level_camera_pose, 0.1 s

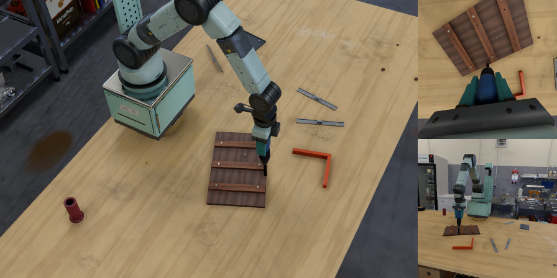R 92 1307 1050, 0 100 0, 38 0 93, 36. Camera 1465, -5 77 64, 100 6 0
R523827512500600500538500593036

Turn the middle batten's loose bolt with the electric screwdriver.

R523828513500600500538500593000
